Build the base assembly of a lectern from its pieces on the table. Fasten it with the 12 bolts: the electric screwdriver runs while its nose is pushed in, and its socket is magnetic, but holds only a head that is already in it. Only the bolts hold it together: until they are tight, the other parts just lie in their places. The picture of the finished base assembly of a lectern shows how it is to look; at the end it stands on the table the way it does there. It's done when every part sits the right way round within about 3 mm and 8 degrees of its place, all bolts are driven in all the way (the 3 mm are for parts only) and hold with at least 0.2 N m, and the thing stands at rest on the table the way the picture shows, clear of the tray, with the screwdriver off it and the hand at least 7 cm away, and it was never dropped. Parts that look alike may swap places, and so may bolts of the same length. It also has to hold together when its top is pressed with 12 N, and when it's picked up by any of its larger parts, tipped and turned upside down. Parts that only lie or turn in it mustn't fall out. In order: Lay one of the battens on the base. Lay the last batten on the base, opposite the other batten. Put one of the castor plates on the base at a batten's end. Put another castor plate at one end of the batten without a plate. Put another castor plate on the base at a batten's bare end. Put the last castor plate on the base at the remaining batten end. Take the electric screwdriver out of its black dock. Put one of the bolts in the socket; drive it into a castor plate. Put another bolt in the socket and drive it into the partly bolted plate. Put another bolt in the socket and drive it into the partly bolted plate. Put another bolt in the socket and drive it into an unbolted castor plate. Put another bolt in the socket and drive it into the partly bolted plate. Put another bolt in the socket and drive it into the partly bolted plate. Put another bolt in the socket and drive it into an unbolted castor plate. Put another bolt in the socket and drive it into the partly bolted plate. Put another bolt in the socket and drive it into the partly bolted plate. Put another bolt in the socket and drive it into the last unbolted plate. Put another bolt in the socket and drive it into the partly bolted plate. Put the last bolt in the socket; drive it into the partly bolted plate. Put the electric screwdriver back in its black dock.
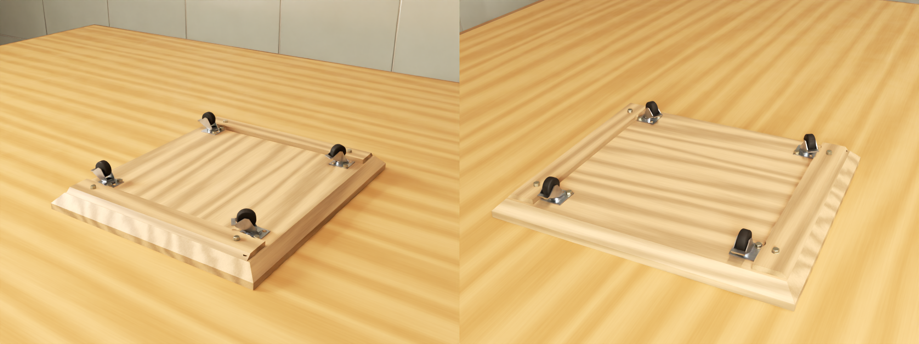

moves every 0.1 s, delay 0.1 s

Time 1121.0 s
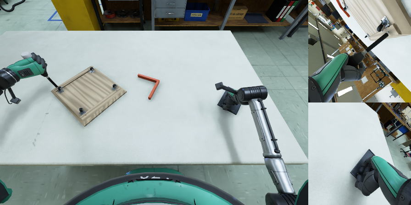C557 R586641335494599489543513589000t517538606i519556607m507544574r490540566l478539559e580598234 L365600374474510596404485475000t535436602i520462567m506463567r491467562l478468560e381566247 E500552

Ri500496501 Ll499490488
R500503499i500496501
Rt500503500
R500500499t500500499i500501500
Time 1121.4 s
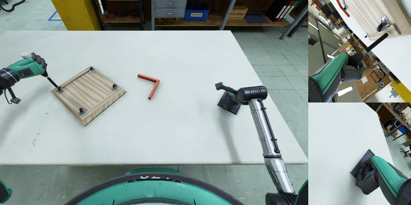C557 R586641335494599489543513589000t517539607i519552607m507544574r490540566l478539559e580598234 L365600374474510596404485475000t535436602i520462567m506464567r491467562l478468560e381566247 E500552

R500501499t501503498i501499499m500500499r500500499l501500499
R501502500i501498498m500500497r500500497l501500497
R502505502t500504498i500497499
R502504504m500500497r500500497
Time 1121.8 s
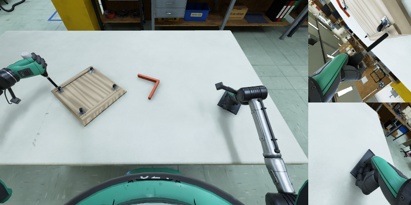C557 R586641336494599489543513589000t518539606i520551606m507544572r490540563l479539557e580598234 L365600374474510596404485475000t535436602i520462567m506464567r491467562l478468560e381566247 E500552

R503502505501500499500i500499501m500500497r500501497l500501498
R504502506503500498500t501504498m500500497 Li501492489m499491494
R504502506504500498500m500500497l500501498
R503503505505500498500t501505498r500501499 Ll500490488
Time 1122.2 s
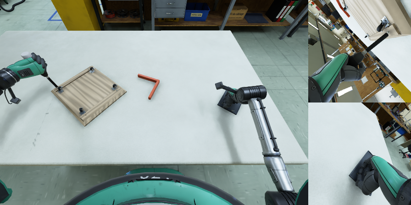C557 R588641338496600493543508590000t517538606i520552607m507544568r490541561l479540555e580598235 L365600374474510596404485475000t535436602i520462567m505463567r491467562l478468560e381566247 E500552

R502502505505500497500r500501499 Lr499491493
R503502505505500497500m500500499r500501499l500500499
R503502505506500497500t501506497i500497499m500501498r500500498
R503503504506500497500t501506497i500496498r500501498l500501498
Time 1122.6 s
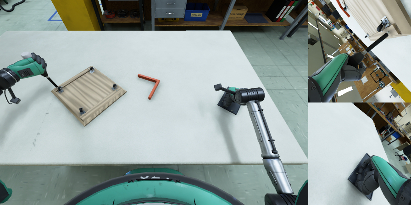C557 R589641341500600501543499590000t517539606i520552607m507544566r490542559l479541554e579599233 L365600374474510596404485475000t535436602i520462567m505463567r491467562l478468560e381566247 E500552

R503503504506500497500t501507497m500501498r500501498
R502503504504500498500m500500498r500501498l500501498
Rm500500498
Rt501505498
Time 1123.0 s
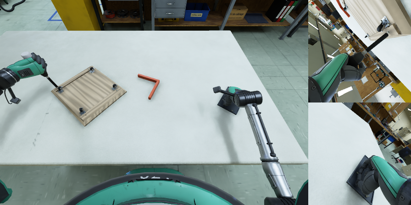C557 R590641343503600507543493590000t518540606i519553607m507545564r490543557l478542551e579599232 L365600374474510596404485475000t535436602i520462567m505463567r491467562l478468560e381566247 E500552

R501503500t501505497
hold
hold
Li500492489m500491494
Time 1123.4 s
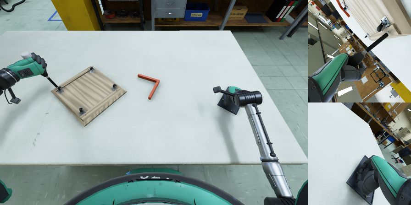C557 R590641343503600507543492590000t518539605i519553607m507545563r490543557l478542551e579599232 L365600374474510596404485475000t535436602i520462567m505463567r491467562l478468560e381566247 E500552

Re484505500
Rt500504498i500497498
Rt500501500i500499500
Rt500499500i500501500
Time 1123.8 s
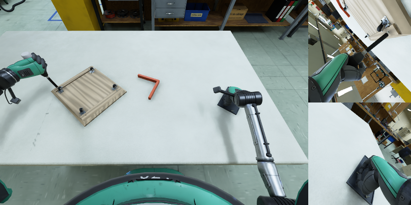C557 R590641343503600507543492590000t518539605i519553607m507545563r490543557l478542551e575600232 L365600374474510596404485475000t535436602i520462567m505463567r491467562l478468560e381566247 E500552

Rt500498500
Rt500497500i500502500
Rt500496501i500503501
Ri499504501
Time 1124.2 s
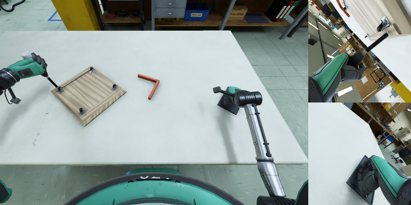C557 R590641342503600507543492590000t518538604i519554606m507545563r490543557l478542551e575600232 L365600374474510596404485475000t535436602i520462567m505463567r491467562l478468560e381566247 E500552

Rt500496501
Rt500496502i499503501
R499501500
R498501500
R498502500t500497502
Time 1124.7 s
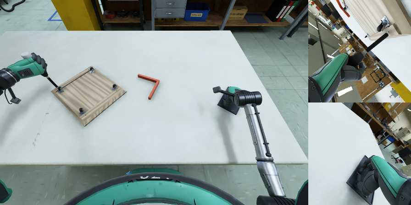C557 R589641343503600507543493590000t518536605i519557607m507545563r490543557l478542551e574600232 L365600374474510596404485475000t535436602i520462567m505463567r491467562l478468560e381566247 E500552

Rt500499502m499499511r500498509l501497508
R499502500t500499501i500499500 Lr498491494
Rt500502500i500497499m500500507r500499506l500499505
R499503500t501504499i501495498m500500498r500501498l500501498
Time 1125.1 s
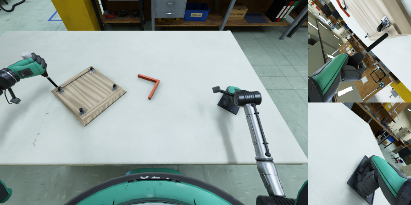C557 R589641343503600507543493590000t517536605i519557607m506543573r490541565l479539559e574600232 L365600374474510596404485475000t535436602i520462567m505463567r490467563l478468560e381566247 E500552

Rt501505499i501495498r500500497
Rt501504499m500500497r500500497
R500502500i500497499m500500497r500500497l501501498
Rm500500497l500501498
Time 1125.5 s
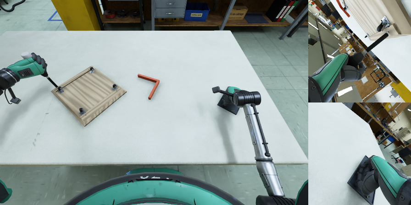C557 R589642343503600507543492590000t518540604i519553606m506544569r490541561l479540555e574600232 L365600374474510596404485475000t535436602i520462567m505463567r490467563l478468560e381566247 E500552

R500503500t500503500m500500497r500500497l500501498 Lr499491493
Ri501496499m500500497r500501497l500500498
Rm500500497l500501498
Rr500501498
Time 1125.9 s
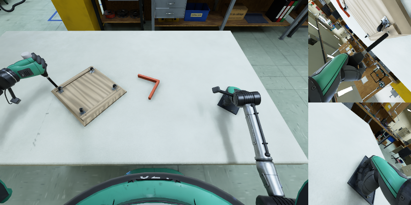C557 R589641343503600507543492590000t518540604i520553606m506543565r490542558l479541552e574600232 L365600374474510596404485475000t535436602i520462567m505463567r490467562l478468560e381566247 E500552

Rm500501498l500501499
Rr499501499l500500499
Rm500501499
R500503499500500500500 Lr499491494
hold
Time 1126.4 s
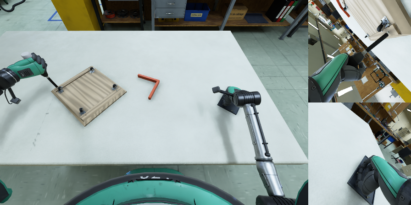C557 R589641343503600507543492590000t518540604i520553606m506545563r490543556l478542551e574600232 L365600374474510596404485475000t535436602i520462567m505463567r491467562l478468560e381566247 E500552

Re482505502
Rt501503499
R500502500
R500499500t501501500i500498499m500500501l500500501
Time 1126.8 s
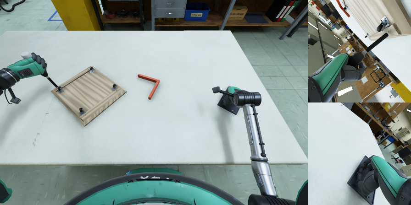C557 R589641343503600507543492590000t518540604i520553606m506545563r490543556l478542551e570602233 L365600374474510596404485475000t535436602i520462567m505463567r491467563l478468560e381566247 E500552

R500495499m500500502r500499501l501499502
R500492499m500500503r500499502 Lm500492494
R500493500t500502500i500497499r500499502l501499502
R500496500t500503499
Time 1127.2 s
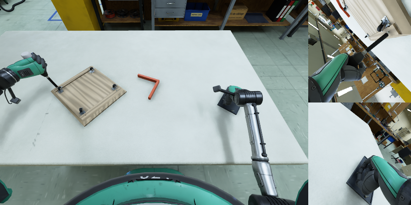C557 R589639342503600507543492590000t518540605i519553607m506545565r490542558l479541553e570602232 L365600374474510596404485475000t535436602i520462567m506464567r491467563l478468560e381566247 E500552

Ri501496498
Rt500505498i501495498m500500499r500501499l500501499
Ri501495497m500500498r500501498 Lr500491493
Rl500501498
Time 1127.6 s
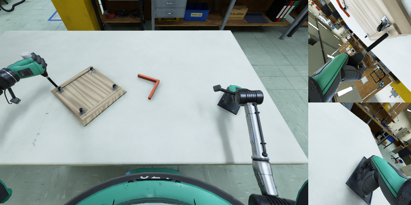C557 R589639342503600507543492590000t518540606i519553607m506545565r490542558l478541553e570602232 L365600374474510596404485475000t535436602i520462567m506464567r491467562l478468560e381566247 E500552

Ri501494497m500500498r500501498
Lr499491493
hold
Rt501506497
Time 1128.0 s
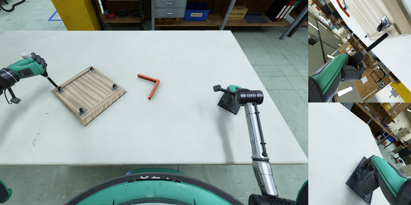C557 R589639342503600507543492590000t518540606i520552608m506545563r490543556l478542551e570602232 L365600374474510596404485475000t535436602i520462567m506464567r491467562l478468560e381566247 E500552

hold
R500498500 L500492500r498491493
R500496500 L500482499l499490489
R500493500 L508473497500501498500
R500491500 L521470495501503496500
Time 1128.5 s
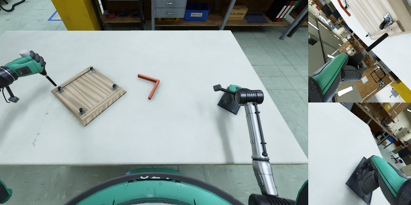C557 R589638342503600507543492590000t518540606i520552608m506545563r490543556l478542551e570601233 L366595374474510596404486475000t535436602i520462567m506464567r491467562l478468560e379563244 E500552

R499488499500500501500 L534475492501505495500
R497486498501499503500 L543485490502506494500
R492485497501497505500 L549492489503507492500r499491494
R487486496502496508500 L550493489503507492500
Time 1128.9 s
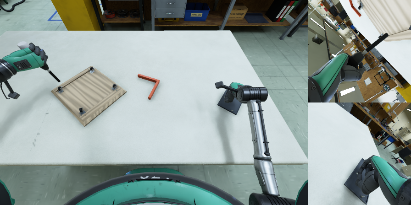C557 R587632342500600508542493590000t518540606i520552608m506545563r490543556l478542551e571601232 L382586371482509598402494482000t535436602i520462567m506464567r491467562l478468560e377562238 E500552

R484488496503496511500 L550493489502507492500
R483490494503495512500 L551494489502507492500m500491495l500490488
R482492494503494512500 L551494489503507492500
R482492494503494513500 L550493489503507492500
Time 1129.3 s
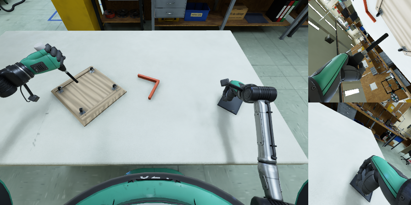C557 R580628340484598511537495593000t518540606i520552608m506545563r490543556l478542551e570602229 L404584366492507599401507492000t535436602i520462567m506463567r491467563l478468560e379566234 E500552

R481493495503494513500 L550493489503507492500
R481493495503494513500e504499492 L551494489502508492500r499491493
R482493495503495513500e512497491 L551493490502508492500
R482492495503495513500 L552492490503507492500m499492494
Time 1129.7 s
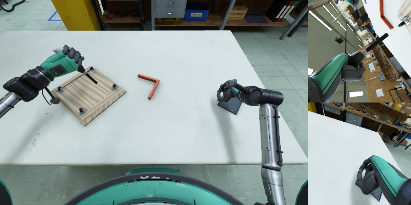C557 R571624338465593514529497596000t518540606i520552608m506545563r490543556l478542551e572601226 L426581361503503600402519503000t535436602i520462567m506463567r491467562l478468560e383573233 E500552

R481493495503494513500t500506497 L552493490503507492500
R481493495503494513500 L552493490502507493500
R481493495503494513500 L551494489502507493500
R481492495504494513500 L549493488503507492500
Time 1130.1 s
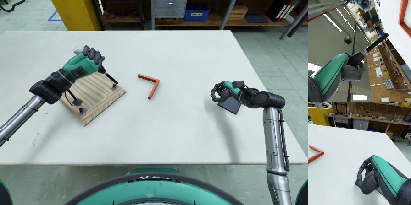C557 R562621336447584514521498598000t518540606i520552608m506545563r490543556l478542551e572601224 L449578357513497599405529513000t535436602i520462567m505463567r491467562l478468560e391582235 E500552

R482493494504494512500 L550493488503508492500
R482493493503495512500 L551494489502508492500
R481493494503494513500e501499495 L551494490502507492500
R480493495503494514500e509497495 L550494489502507492500
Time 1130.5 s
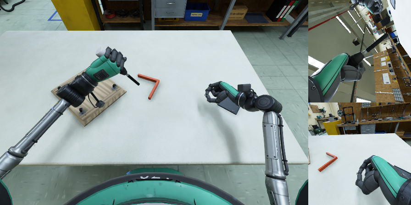C557 R553617333432572513514496599000t518540606i520552608m506545563r490543556l478542551e570601221 L472576352523491597411539525000t535436602i520462567m505463567r491467562l478468560e401590238 E500552

R481494496503495513500 L549494489502507493500
R482493496503495511500 L550494490502508493500
R484493496502496508500 L550493490503508492500
R487494498501497505500 L551493490502507492500m500492494
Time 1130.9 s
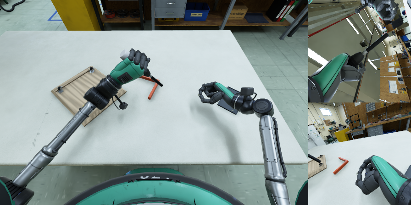C557 R544614332419559510507493600000t518540606i520552608m506545563r490543556l478542551e570601220 L494573348531483594420548535000t535436602i520462567m505463567r491467562l478468560e414597242 E500552

R490494499501498504500 L545497491501506494500
R493494499 L533503494501504497500
R494494499 L521508497
R494494500 L513510500
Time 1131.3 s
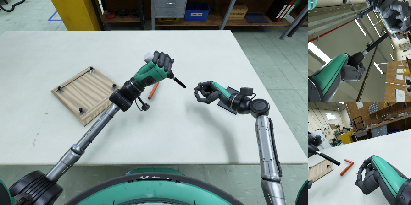C557 R540611331417555508505492600000t518540606i520552608m506545563r490543556l478542551e569601220 L511573344536478591426553542000t535436602i520462567m505464567r491467562l478468560e426600244 E500552

R495494500 L509509501l499490488
R497495500 L507507501
R498497500 L504504500
hold
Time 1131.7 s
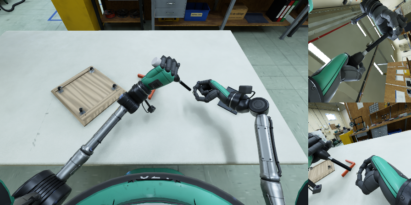C557 R538609331417555508505492600000t518540606i520552608m506545563r490543556l478542551e569601221 L515576345536478591426553542000t535436602i520462567m505464567r491467562l478468560e429601244 E500552

hold
hold
hold
Ll500490488
hold
hold
Lr499491494
hold
Lm500491495
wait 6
L500502500497497500500
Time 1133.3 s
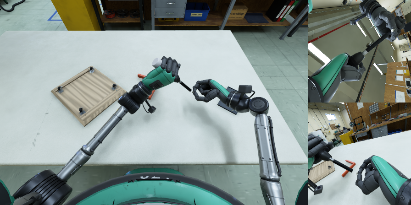C557 R538609331417555508505492600000t518540606i520552608m506545563r490543556l478542551e569601221 L515577345536478591426553542000t535436602i520462567m506463567r491467562l478468560e429601244 E500552

L500505500493493500500
L501507500490491500500m500492494
L502507500489490500500
L502506500493493500500
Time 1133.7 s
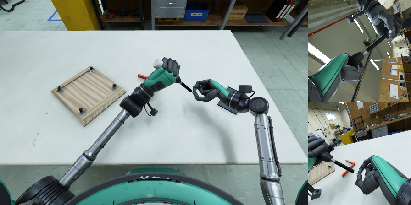C557 R538609331417555508505492600000t518540606i520552608m506545563r490543556l478542551e569601221 L515580345527488596423556529000t535436602i520462567m506463567r491467562l478468560e433603238 E500552

L502504500497497500500
L502503501
L502501501
Rt501506497 L503499500503504500500
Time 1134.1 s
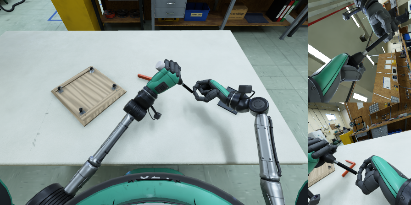C557 R538609331417555508505492600000t517540606i520552608m506545563r490543556l478542551e569601221 L516582346522492597421557523000t535436602i520462567m506463567r491467562l478468560e436603237 E500552

L505497499509509500500
L505495498512512500500
L505495498513513500500
L505494498513514500500
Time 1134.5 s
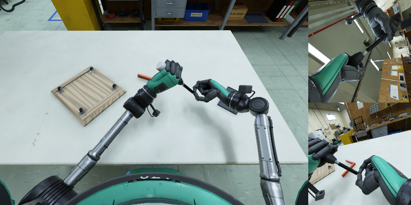C557 R538609331417555508505492600000t517540606i520552608m506545563r490543556l478542551e569601221 L518580345535479591426553541000t535436602i520462567m506464567r491467562l478468560e432601245 E500552

L505494497512514500500
L505494497512513500500m499491494
L505494496513513500500
L505495496513514500500
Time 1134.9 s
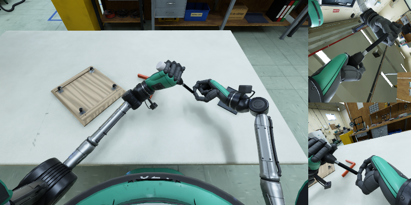C557 R538609331417555509505492600000t518540606i520552608m506545563r490543556l478542551e569601221 L521577343552462577436543564000t535436602i520462567m505463567r491467562l478468560e431598255 E500552

L505496496512514500500
L504496495512513500500
L504495494512513500500
L504495493512513500500
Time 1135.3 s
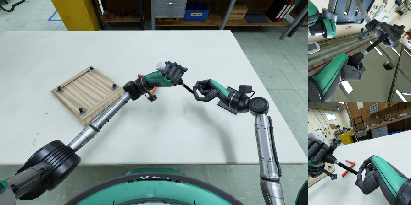C557 R538609331417555508505492600000t518540606i520552608m506545563r490543556l478542551e569601220 L523575340565449556451528582000t535436602i520462567m505463567r491467562l478468560e433593266 E500552

L504496493512513500500
L503496493512514500500
Rt501505497i500495497 L503496493512514500500
Ri500496497 L503496492512513500500
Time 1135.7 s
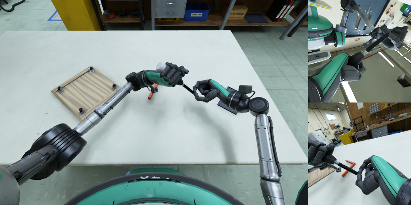C557 R538609331417555508505492600000t518540606i520552608m506545563r490543556l478542551e569601220 L524574336574440531469511594000t535436602i520462567m505464567r491467562l478468560e438587276 E500552

Ri501496497m500500501 L503497493512513500500i500492490
Rt501506497 L501498497504506500500r498491493
Ri501495497 L500498502494495501500
L498500505487489500500
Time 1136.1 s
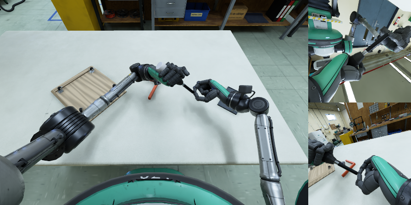C557 R538609331417555508505492600000t518540606i519552608m506545564r490543556l478542551e569601220 L525573334577438516480499598000t535436602i520462567m505464567r490467562l478468560e440584280 E500552

Rm500500499 L497501506485487500500m500491495
L497502507485487500500i501492490
Ri501495496 L497502506485486500500
L497502506485486500500
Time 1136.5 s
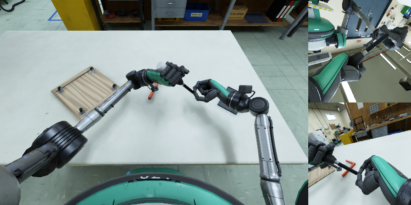C557 R538609331417555508505492600000t518540606i519552608m506545563r490543556l478542551e569601221 L524574338571443541462517591000t535436602i520462567m505463567r490467562l478468560e434591270 E500552

L496502505485487500500r499491493
L496503505485487499500
L495503505485486499500
L496504504485486500500
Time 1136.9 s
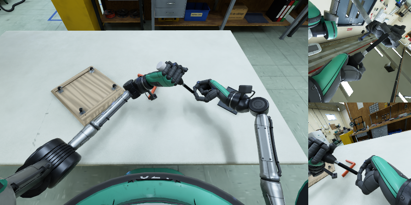C557 R538609331417555508505492600000t518540606i519552607m506545563r490543556l478542551e569601221 L522576341561453564445534576000t535436602i520462567m505463567r490467562l478468560e431597260 E500552

L496504504485486500500m500492494
L495504504485487500500r500491494
L495504503486487499500
L494505503486486499500
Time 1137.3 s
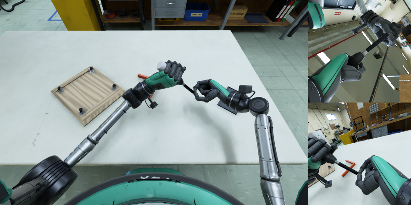C557 R538609331417555508505492600000t518540606i519552607m506545563r490543556l478542551e569601221 L520578344547468583432547556000t535436602i520462567m506463567r491467562l478468560e431600249 E500552

L494505502485486500500
L494505502485486500500
L494505502486486500500i500492490
L495504501489490500500
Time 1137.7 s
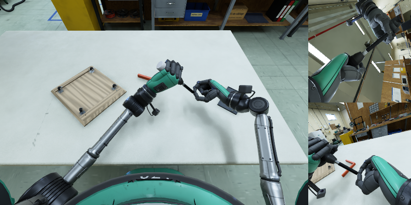C557 R538609331417555508505492600000t518540606i519553608m506545563r490543556l478542551e569601221 L517581346529486595423556532000t535436602i520462567m506463567r491467562l478468560e435603239 E500552

hold
Lr498491494
hold
hold
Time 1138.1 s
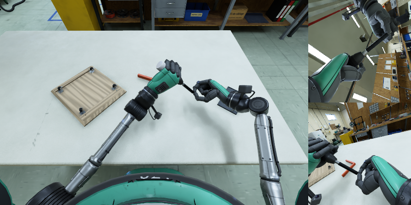C557 R538609331417555508505492600000t518540606i519553608m506545563r490543556l478542551e569601221 L516582346523492597422558523000t535436602i520462567m506463567r490467562l478468560e436603237 E500552

hold
Rt501504498i501495497 Lr499491493
Ri501496497
Rt500503499i501497498
Rm500500501r500500501
Rt500502499m500500502r500499501l501499501
Rr500499502l501499502
